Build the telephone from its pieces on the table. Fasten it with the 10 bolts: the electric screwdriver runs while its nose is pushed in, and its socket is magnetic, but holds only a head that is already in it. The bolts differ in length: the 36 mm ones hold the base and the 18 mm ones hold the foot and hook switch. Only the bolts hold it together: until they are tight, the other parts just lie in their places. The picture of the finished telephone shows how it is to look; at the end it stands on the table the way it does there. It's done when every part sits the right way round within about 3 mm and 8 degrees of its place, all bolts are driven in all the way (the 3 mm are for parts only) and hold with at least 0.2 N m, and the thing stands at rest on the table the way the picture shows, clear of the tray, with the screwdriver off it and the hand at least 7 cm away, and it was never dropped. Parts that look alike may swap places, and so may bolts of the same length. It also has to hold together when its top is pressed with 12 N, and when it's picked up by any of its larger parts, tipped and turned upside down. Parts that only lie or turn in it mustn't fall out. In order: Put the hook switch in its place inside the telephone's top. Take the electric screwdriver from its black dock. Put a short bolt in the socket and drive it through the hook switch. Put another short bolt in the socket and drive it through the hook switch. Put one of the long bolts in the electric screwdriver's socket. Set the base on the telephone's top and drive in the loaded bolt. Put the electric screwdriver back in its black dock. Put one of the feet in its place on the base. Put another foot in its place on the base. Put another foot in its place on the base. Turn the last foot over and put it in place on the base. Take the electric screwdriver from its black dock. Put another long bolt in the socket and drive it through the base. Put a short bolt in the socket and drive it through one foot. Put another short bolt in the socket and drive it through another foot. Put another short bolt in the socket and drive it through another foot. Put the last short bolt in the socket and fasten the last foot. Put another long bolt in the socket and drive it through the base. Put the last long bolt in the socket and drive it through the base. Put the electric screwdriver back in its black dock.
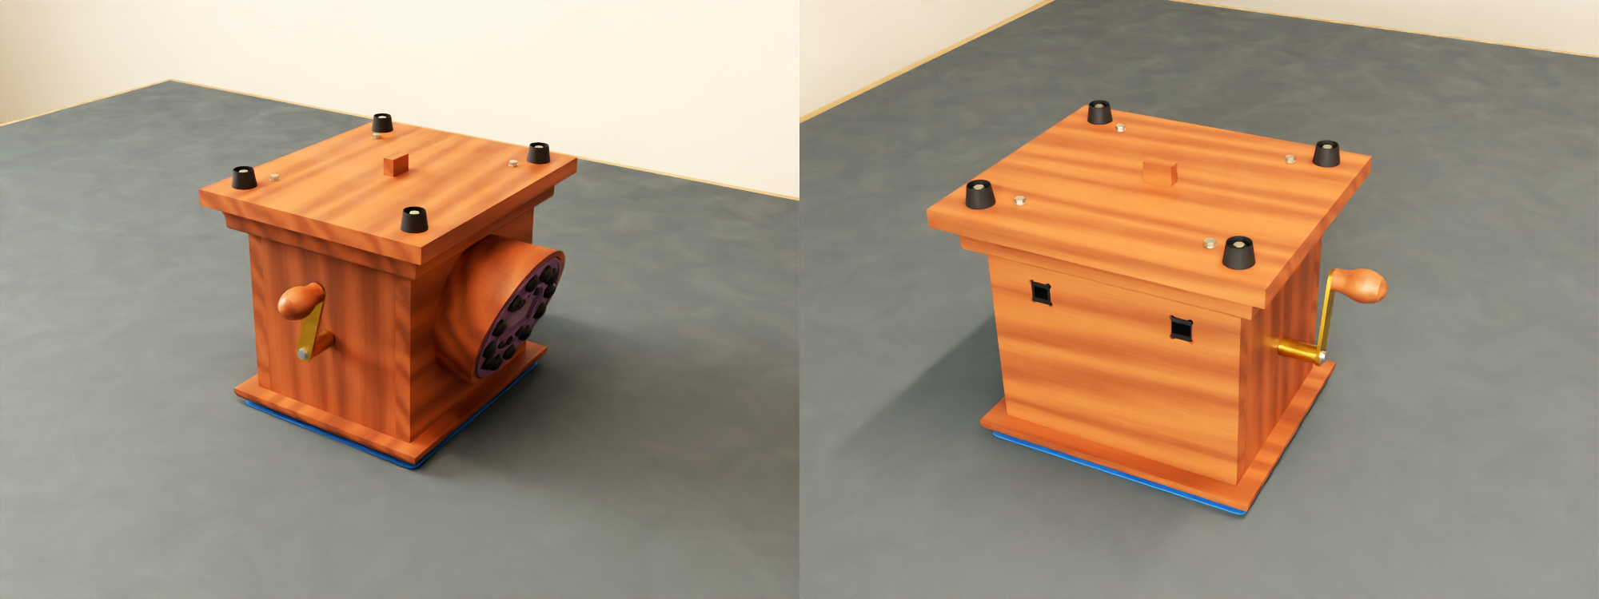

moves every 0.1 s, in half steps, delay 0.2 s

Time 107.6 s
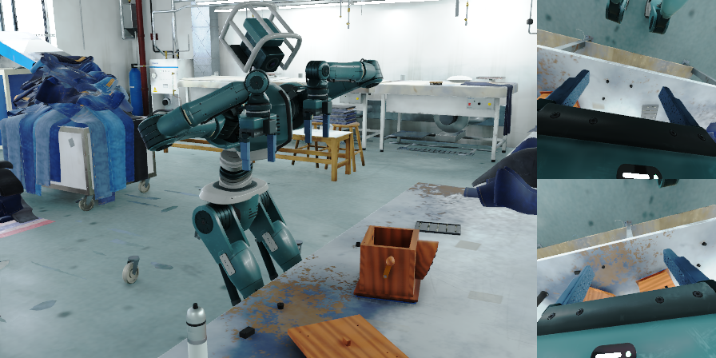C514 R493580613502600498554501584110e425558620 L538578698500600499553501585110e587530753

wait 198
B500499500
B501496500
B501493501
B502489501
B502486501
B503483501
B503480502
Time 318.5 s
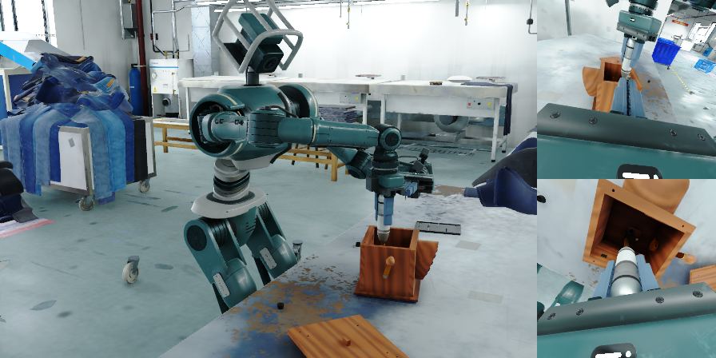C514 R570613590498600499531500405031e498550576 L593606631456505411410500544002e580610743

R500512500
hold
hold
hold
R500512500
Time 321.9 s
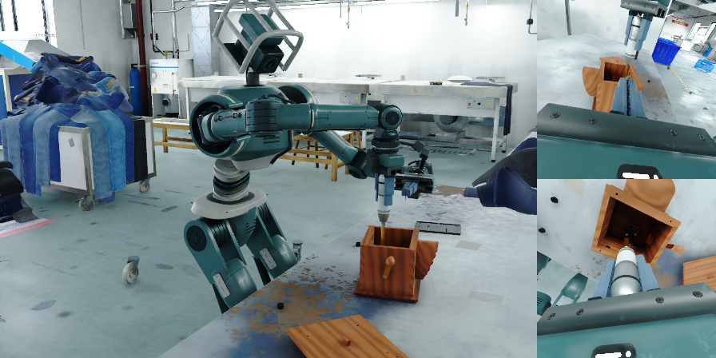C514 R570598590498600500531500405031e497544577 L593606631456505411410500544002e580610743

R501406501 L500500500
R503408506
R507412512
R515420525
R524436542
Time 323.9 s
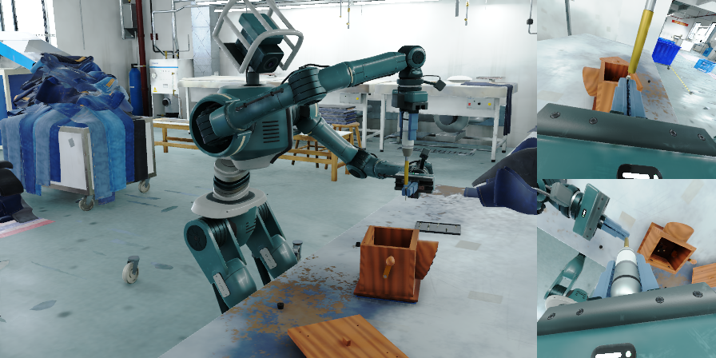C514 R594567631498600500531500405031e524528609 L593606631456505411410500544002e580609743

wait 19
R500504500
R501510499
R501514499e497500494
R500514500
R499514501
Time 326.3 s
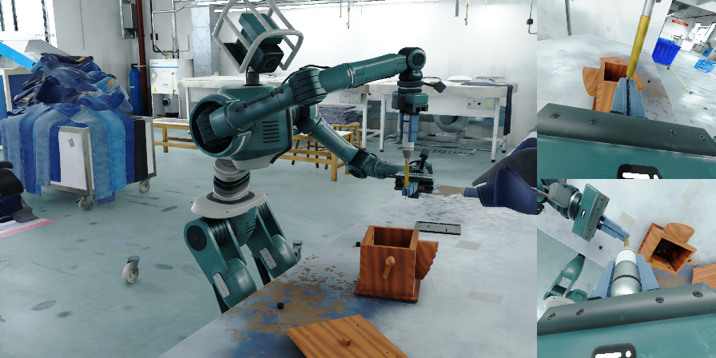C514 R594568630498600500531500405031e524529609 L593606631456505411410500544002e580609743

R499516501 L500496500
R500514500
R500512500
L500494500497500500508
R500506500500498500500 L500494500497500500490
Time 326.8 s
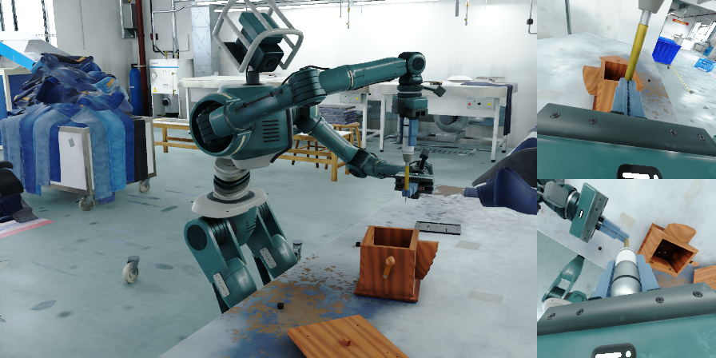C514 R594571630498600500531500405031e524529608 L593606631456506411410500545001e580609744

hold
R500504503 L500494500
R501500501 L499494499499500501500
R501496501
R500496500
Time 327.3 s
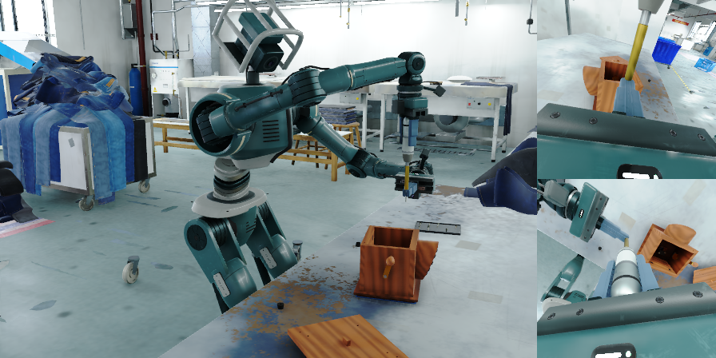C514 R594570630498600500531500405031e524529608 L593606631455505411411500545000e580609743

hold
hold
L499500501500500500508
hold
hold
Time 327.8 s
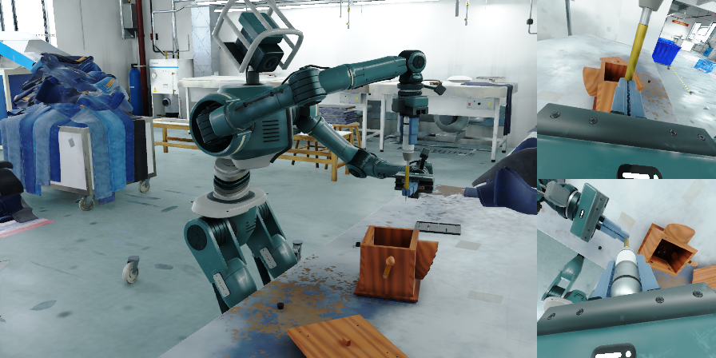C514 R594570630498600500531500405031e524529608 L593606631456505410410500544002e580609743

hold
L500498500
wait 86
L500500500499500501514
L500500500499500501512
L500500500500500500500
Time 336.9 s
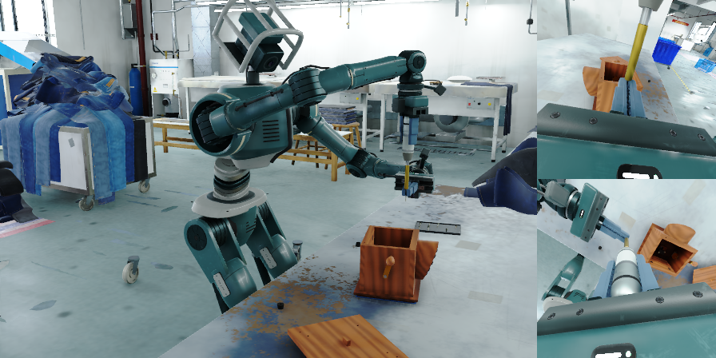C514 R594570630498600500531501405031e524529608 L593606631456505410410500544002e580609744

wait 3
R500498500
hold
hold
R500494500
R499488499
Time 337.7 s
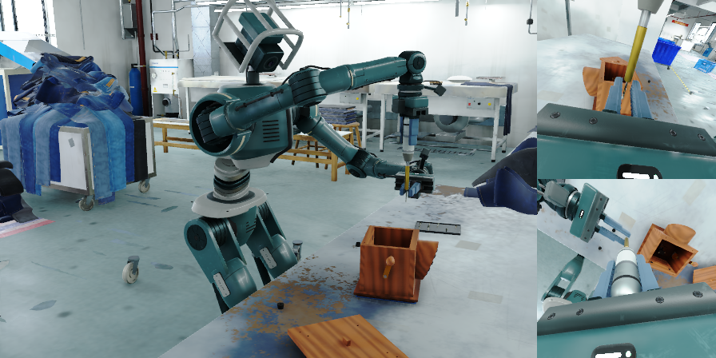C514 R594570630498600500531500405031e524529608 L593606631456505410410500544014e580609743

R493480496
R484474491 L500498503
R472470480 L503498508
R459470467 L506498517501500499500
R443472452 L508496532508502494500
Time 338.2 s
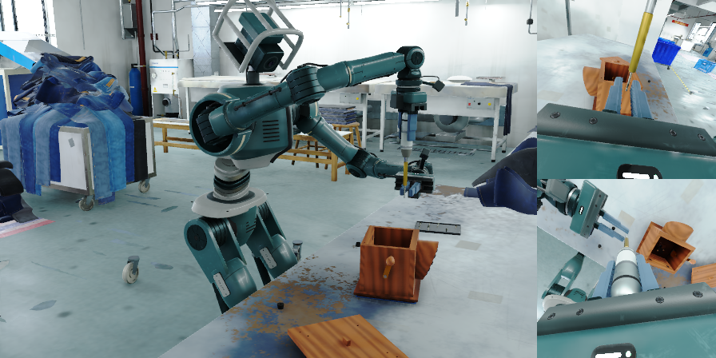C514 R592566629498600500531500405031e523528607 L593606631456505410410500544014e580609744

R432478444 L507494545515502490500
R421482438 L506492558525504482500
R416486435 L504490569535506475500
R414486436e419498440 L498486581547510467500
R414488436 L496484592558512461500
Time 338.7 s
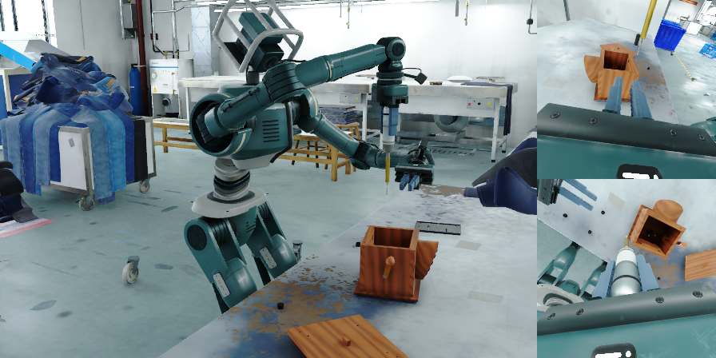C514 R575561615498600500531500405031e509525592 L595604643455522413411502546014e583603752

R416490438 L493482595561510458500
R419492438 L495480594562510457500
R419492438e413500468 L495478596565510457500
R417492436e409496475 L496476598565510457500
R414490434 L498474596562510460500
